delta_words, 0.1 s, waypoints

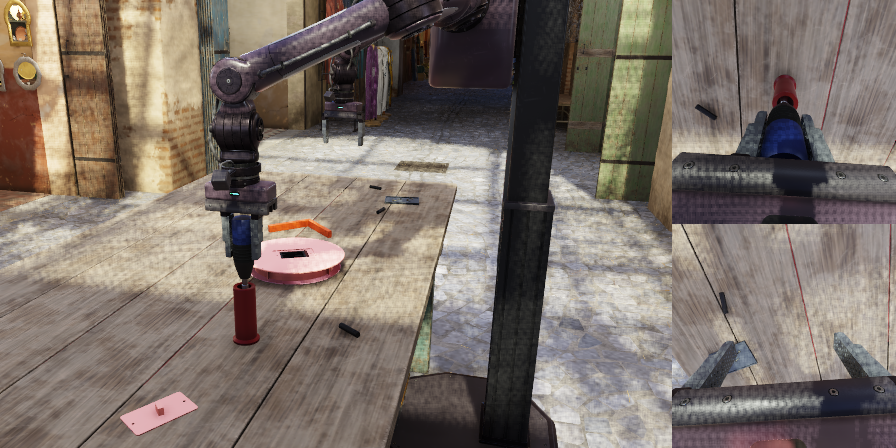R 25 298 1857, 0 100 0, -90 0 43, 110. L -156 342 945, 0 100 0, -96 0 26, 37. Base. Camera 1273, 0 30 96, 100 -1 0

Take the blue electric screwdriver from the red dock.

R away 1 L left 1 up 54 tipaway 0 close 37 B500499500
